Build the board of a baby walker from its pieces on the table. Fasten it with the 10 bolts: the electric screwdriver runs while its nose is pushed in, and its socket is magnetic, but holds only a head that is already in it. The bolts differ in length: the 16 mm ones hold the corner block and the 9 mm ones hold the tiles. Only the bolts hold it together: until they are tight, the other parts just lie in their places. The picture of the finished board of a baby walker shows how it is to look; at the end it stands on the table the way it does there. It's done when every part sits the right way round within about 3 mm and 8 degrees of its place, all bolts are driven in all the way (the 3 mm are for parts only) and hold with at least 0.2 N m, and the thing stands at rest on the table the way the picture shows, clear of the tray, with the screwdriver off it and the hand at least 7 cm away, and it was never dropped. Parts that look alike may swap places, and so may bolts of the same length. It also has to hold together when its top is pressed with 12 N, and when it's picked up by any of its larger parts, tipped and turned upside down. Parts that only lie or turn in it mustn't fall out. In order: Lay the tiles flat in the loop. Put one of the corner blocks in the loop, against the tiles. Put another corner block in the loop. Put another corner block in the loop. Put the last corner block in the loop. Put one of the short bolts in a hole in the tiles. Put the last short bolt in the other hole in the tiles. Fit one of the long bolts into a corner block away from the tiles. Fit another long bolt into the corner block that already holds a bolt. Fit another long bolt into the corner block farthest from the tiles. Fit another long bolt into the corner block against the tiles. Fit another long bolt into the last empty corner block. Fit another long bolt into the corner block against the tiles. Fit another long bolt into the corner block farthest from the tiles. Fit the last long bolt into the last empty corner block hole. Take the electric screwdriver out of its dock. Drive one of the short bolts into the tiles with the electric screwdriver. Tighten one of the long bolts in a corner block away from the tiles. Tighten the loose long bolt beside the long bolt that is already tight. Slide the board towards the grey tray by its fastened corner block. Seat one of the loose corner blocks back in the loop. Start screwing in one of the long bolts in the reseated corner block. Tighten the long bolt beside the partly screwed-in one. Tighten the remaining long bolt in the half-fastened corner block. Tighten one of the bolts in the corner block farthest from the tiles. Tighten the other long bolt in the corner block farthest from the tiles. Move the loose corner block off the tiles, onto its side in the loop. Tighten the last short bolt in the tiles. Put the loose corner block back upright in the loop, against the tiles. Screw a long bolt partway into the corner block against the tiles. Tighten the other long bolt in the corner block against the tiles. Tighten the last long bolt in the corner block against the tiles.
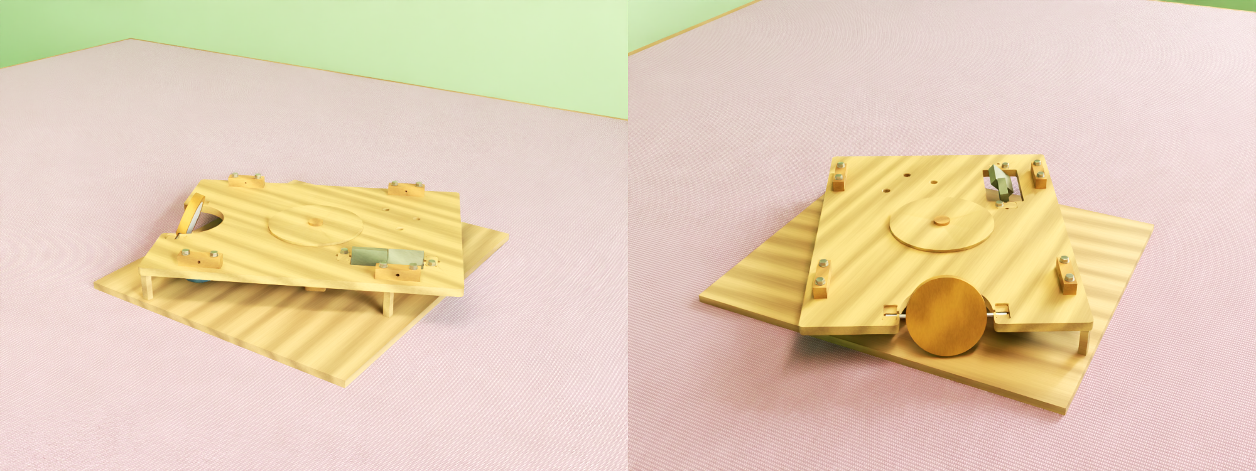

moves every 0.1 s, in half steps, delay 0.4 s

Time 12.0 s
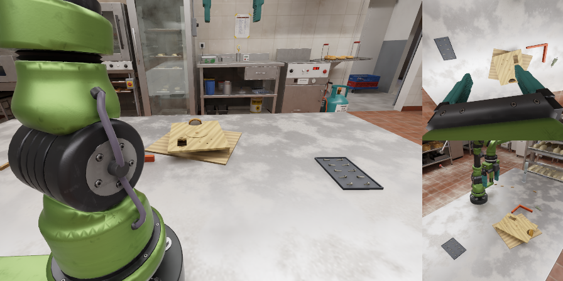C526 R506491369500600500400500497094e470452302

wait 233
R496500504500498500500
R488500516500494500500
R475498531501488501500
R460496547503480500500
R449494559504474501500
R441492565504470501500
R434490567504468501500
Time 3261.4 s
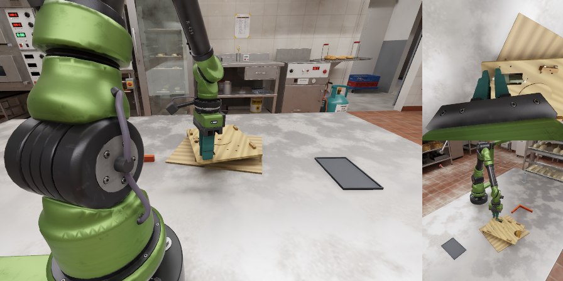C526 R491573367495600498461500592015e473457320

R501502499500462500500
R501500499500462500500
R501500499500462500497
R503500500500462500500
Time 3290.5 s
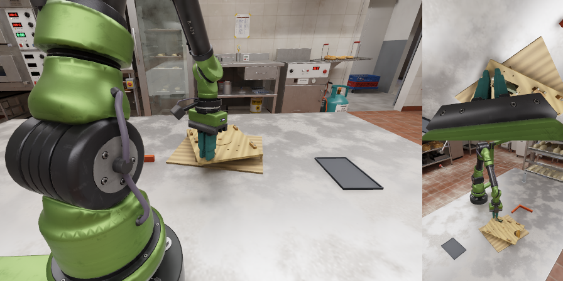C526 R491573366497600495421501561012e474458320

R501500499500464500500
R504500498500462500500
R504500498500462500500
R503500500500464500500
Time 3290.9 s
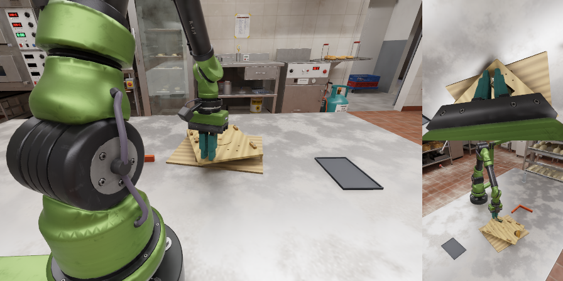C526 R492573365498600495407500536012e475458320

R503500500500464500500
R503500500500470500500
R501500501500478500500
R501500501500488500500
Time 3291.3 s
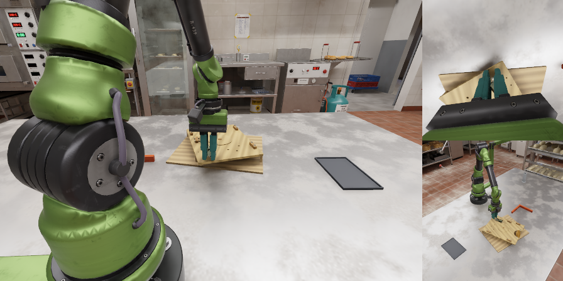C526 R493573365500600494400500509012e476458319

R500500500
hold
hold
hold
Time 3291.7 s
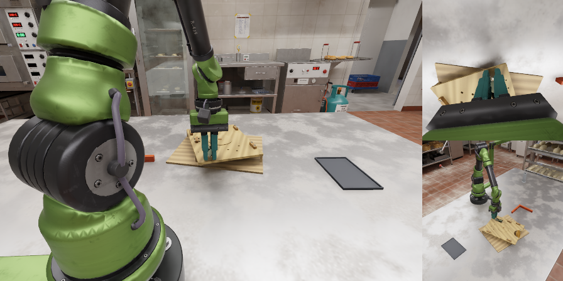C526 R493573365501600494400500491012e477458319

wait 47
R501500501500502500500
R503500500500506500500
R501500499500508500500
R499500499500506500500
hold
hold
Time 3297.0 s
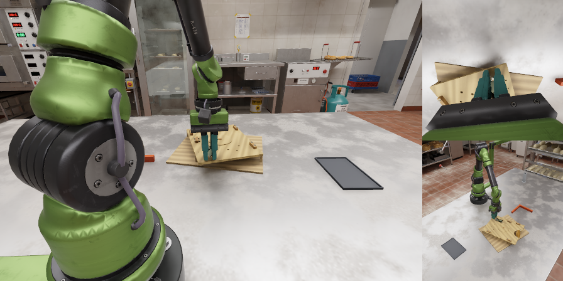C526 R493573365501600494401500490012e477458319

hold
hold
hold
hold
hold
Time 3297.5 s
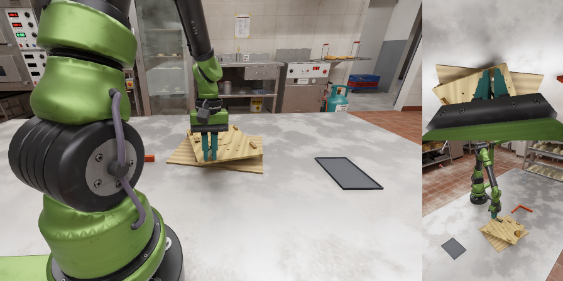C526 R493573365501600494400500494012e477458319

hold
hold
hold
hold
hold
R500500500500502500488
hold
R500500500500500500500
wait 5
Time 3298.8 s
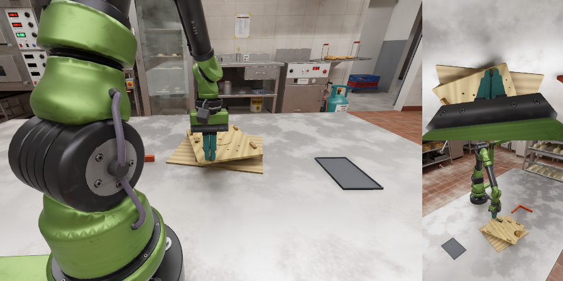C526 R493573365501600494400500494006e477458319

hold
hold
hold
hold
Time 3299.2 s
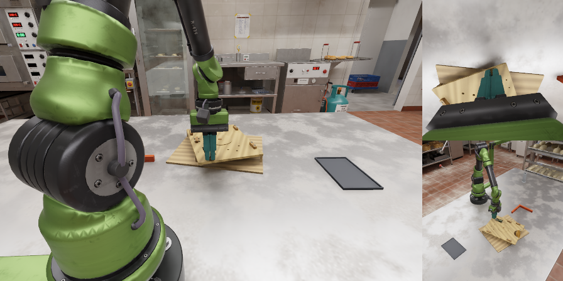C526 R493573365501600494400500494005e477458319

hold
R500502500
R500504500
R500506500
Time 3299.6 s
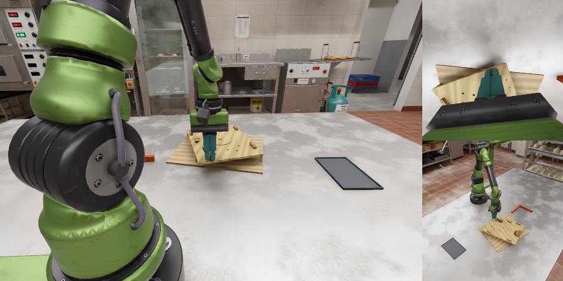C526 R493573365501600494400500494005e477458319

R500508500
R499510499
R499512499
R500514497
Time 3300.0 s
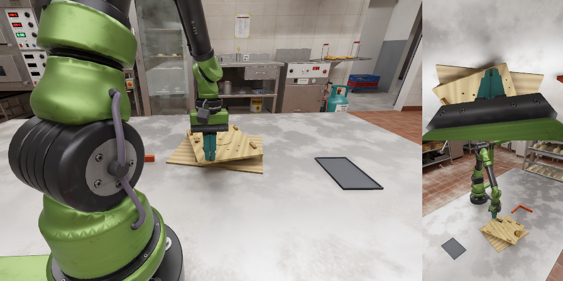C526 R493573365501600494400500494005e477458319

R500518497
R499520499
hold
hold
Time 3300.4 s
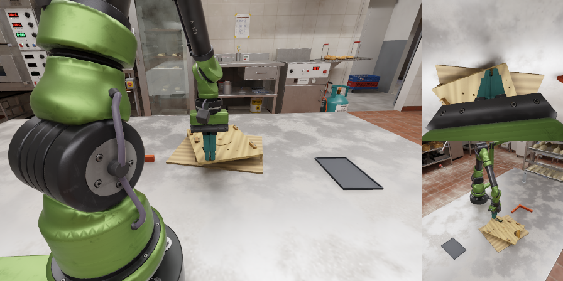C526 R493573365501600494400501494005e477458319

hold
hold
hold
hold
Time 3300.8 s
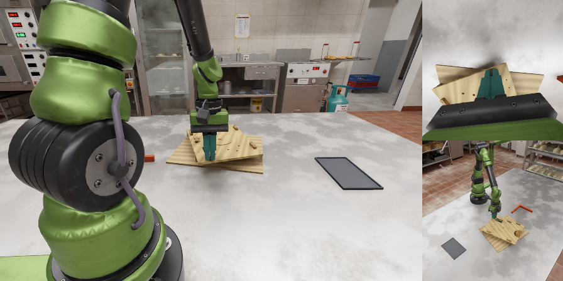C526 R493573365501600495400501494005e477458319

R499522499
R498524496
hold
hold
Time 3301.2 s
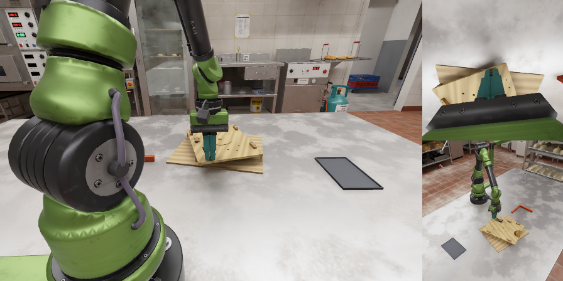C526 R493573365501600495400501494005e477458319

hold
hold
hold
hold
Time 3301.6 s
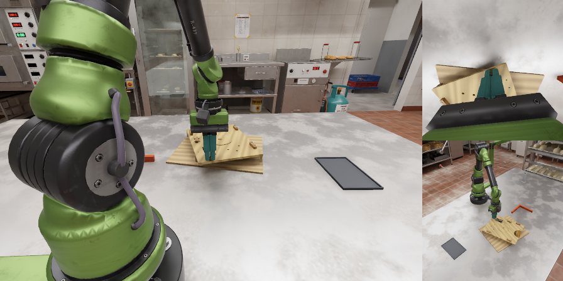C526 R493573365501600495400501494005e477457319

hold
R498526496499502501500
R497526494499510501500
R497526494497520500500
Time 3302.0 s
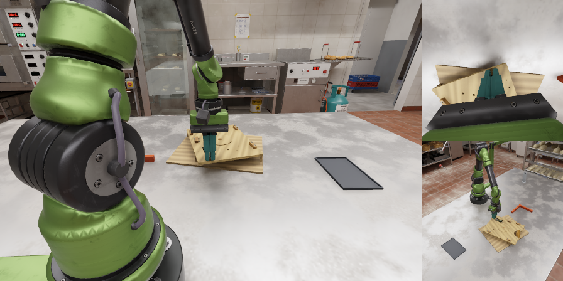C526 R493573365501600495400501494005e477457319

R497526494497526500500
R497526494499528501500
R497526494499528501500
R497524494497530500500
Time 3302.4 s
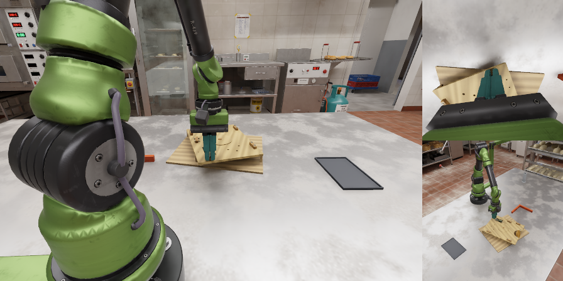C526 R493573365501600496400500498005e477457319

R497524494497530500500
R497524494496530502500
R497524494496530502500
R495524493497530500500
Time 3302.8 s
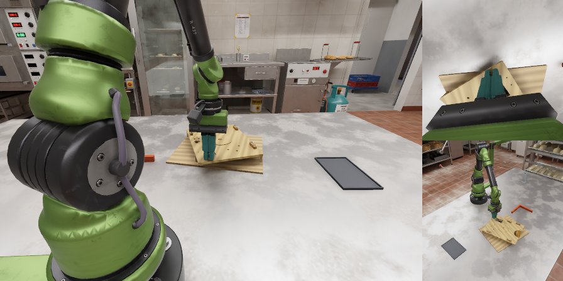C526 R493573365499600496401500517005e476457319

R495524493497530500500
R495524493496528502500
R497524494496528502500
R497524494496530502500
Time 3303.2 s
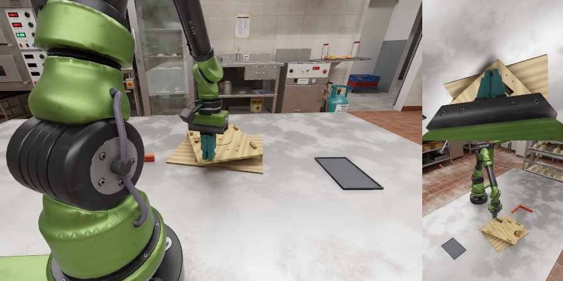C526 R492573365499600496407500537005e475457320

R495522493496530502500
R495522493497528503500
R495522493497528503500
R497522494496530502500
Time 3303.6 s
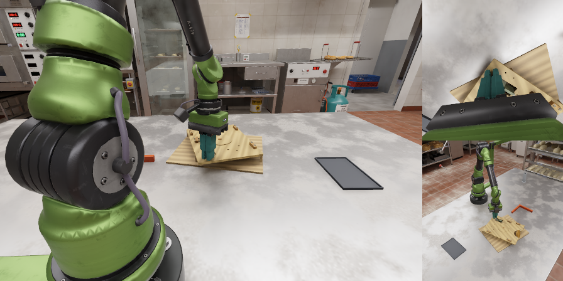C526 R492573366498600497414500552005e474457320

R498522493496530502500
R498524493496528502500
R498524493496528502500
R500524494496528502500
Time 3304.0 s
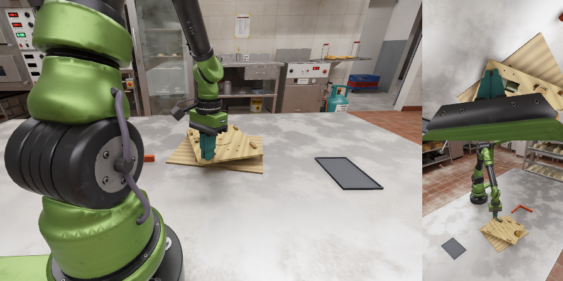C526 R492573366497600498428499570005e473457320

R498524496496528502500
R498524496496526502500
R498524496497518503500
hold
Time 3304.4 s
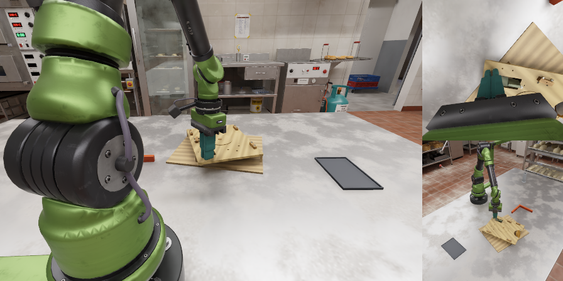C526 R491573366496600498444500583005e473457320

hold
hold
hold
hold
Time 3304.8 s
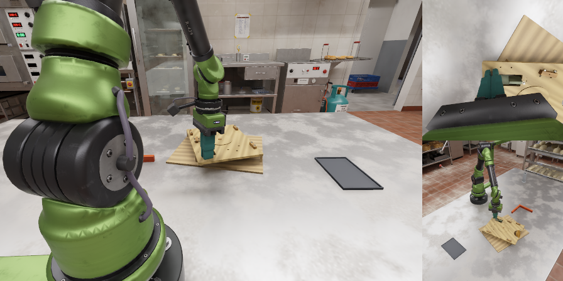C526 R491573367496600498456500590005e472458321

R498520496
R498516496
R500512497
R500508500
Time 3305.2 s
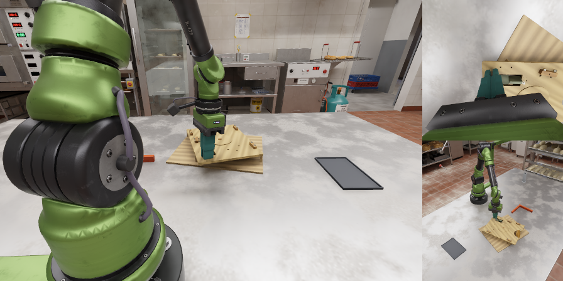C526 R491573367496600498456500590005e472458321

R500504500
R500500500499502501500
hold
hold
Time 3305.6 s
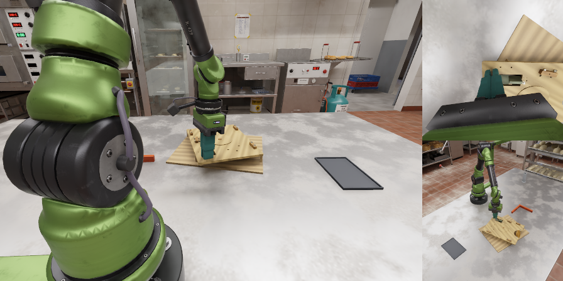C526 R491573367496600498456500590005e472458321

hold
hold
hold
hold
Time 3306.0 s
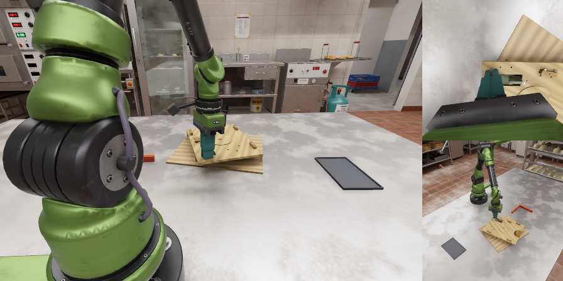C526 R491573367495600498457500590005e472458321

hold
R501500501499500501514
R501500501499500501507
hold
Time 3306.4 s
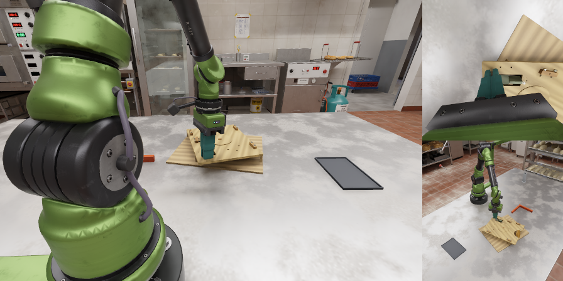C526 R491573367495600498457500590005e472458321

R501500501500500500500
hold
hold
hold
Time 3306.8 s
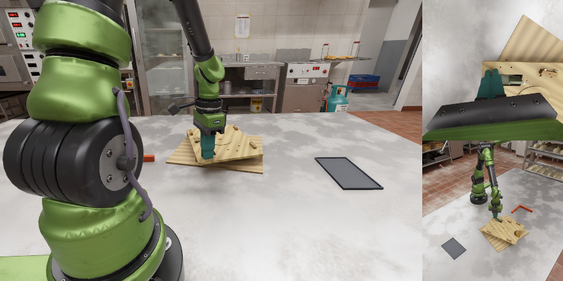C526 R491573367495600497457500590010e472458321

hold
hold
hold
hold
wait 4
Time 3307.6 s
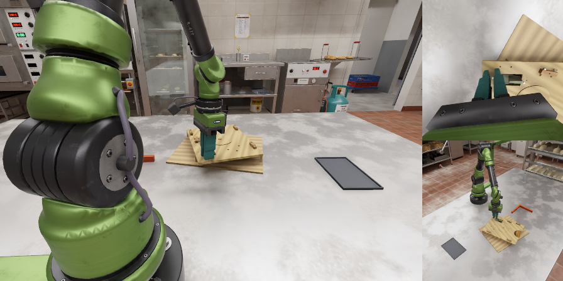C526 R491573367495600497457500590011e472458321

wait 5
R499500499500494500500
R497500497500484500500
R497500497500474500500
R499500499501468501500
R500500500501466501500
R501500499500466500500
R503500497500464500500
R503500497500464500500
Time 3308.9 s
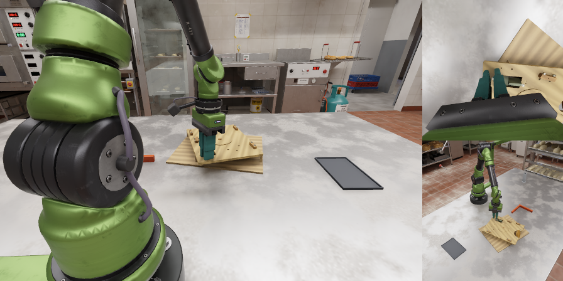C526 R491573367496600497448500585012e472458321

R504500498500464500500
R503500500500464500500
R503500497500466500500
R503500497500466500500
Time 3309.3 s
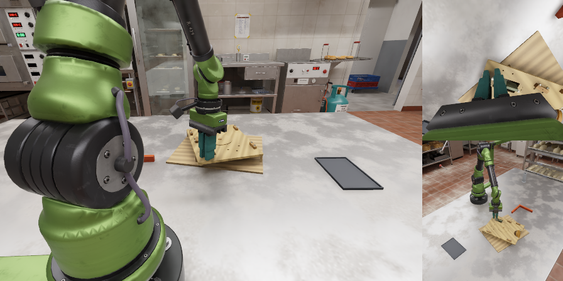C526 R491573366496600496427500569012e473458321

R501500499500464500500
R501500499500464500500
R504498498500466500500
R503498500500466500500
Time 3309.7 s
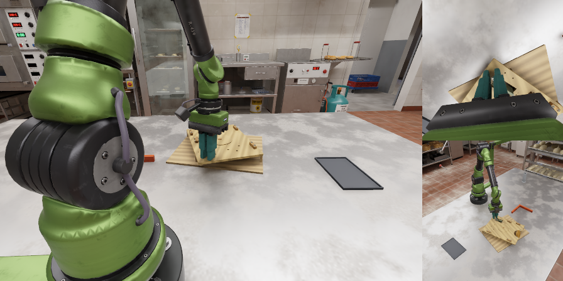C526 R492573366497600495412500548012e474458320

R503500500500464500500
R501500499500466500500
R501500499500472500500
R501500499500480500500
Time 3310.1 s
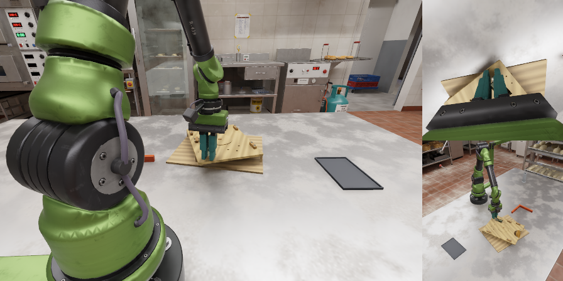C526 R492573365498600495403500523012e475458320

R501500499500490500500
R501500499500496500500
hold
hold
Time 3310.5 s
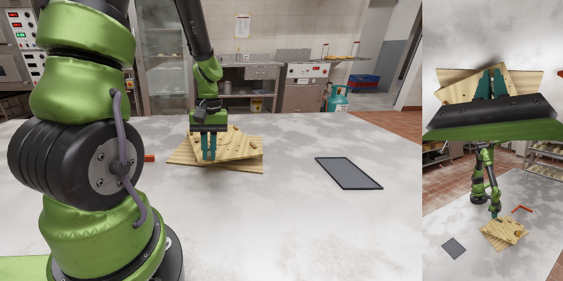C526 R493573365500600494400499499012e476458319

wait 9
R500500503
R502500504
hold
hold
hold
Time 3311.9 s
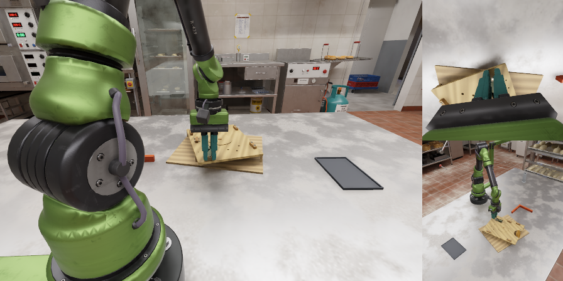C526 R493573365500600494400499494012e476457319

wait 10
R500500500500500500489
hold
hold
hold
hold
hold
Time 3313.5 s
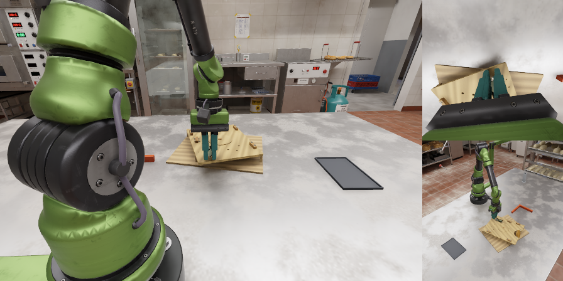C526 R493573366500600494400499494012e476458320

hold
hold
hold
hold
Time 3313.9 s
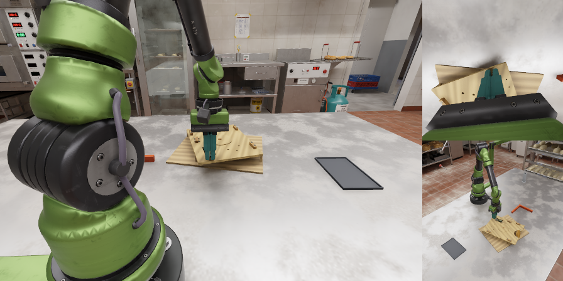C526 R493573366500600494400500494004e476458320

hold
hold
hold
R499502499
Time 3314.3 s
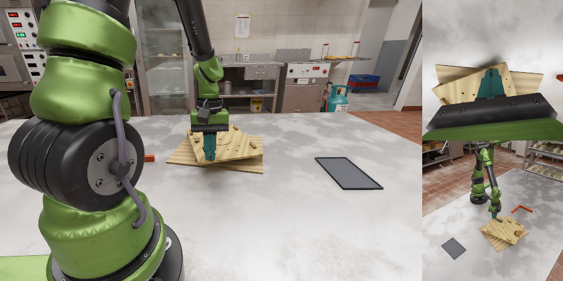C526 R493573366500600494400499494004e476458320

Re507500498
R500504497
R500508497
R497510497
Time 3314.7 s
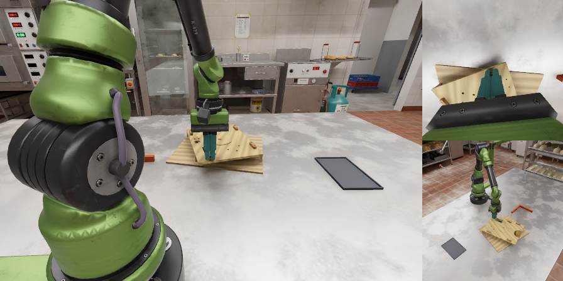C526 R493573366500600494400500494004e476458320

R497514497
R497516497
R498518496
R498520496
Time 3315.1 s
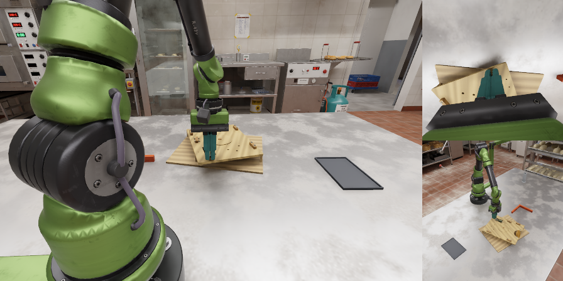C526 R493573366500600494400500494004e477458319

hold
hold
hold
hold
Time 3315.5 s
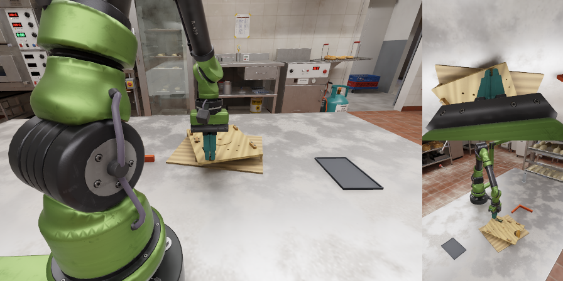C526 R493573366500600495400500495005e477458319

hold
R498522496
hold
R498524496
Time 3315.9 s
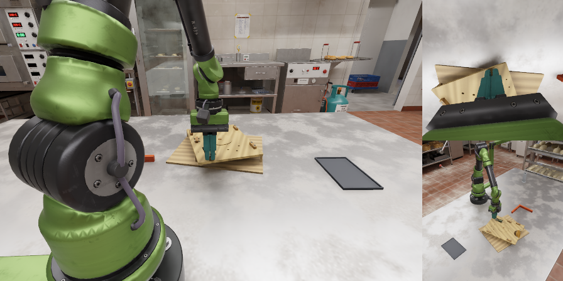C526 R493573366500600495400500495005e477458319

R497526494
R498526493
hold
hold
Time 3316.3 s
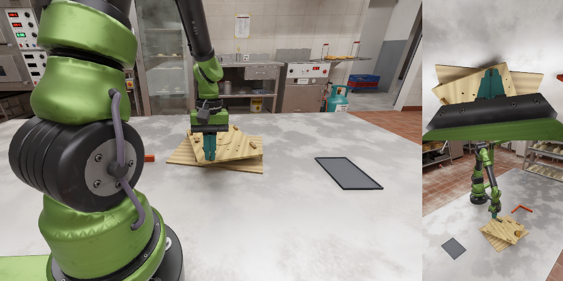C526 R493573366500600495400500495005e477458319

hold
hold
hold
R498526493497502500500
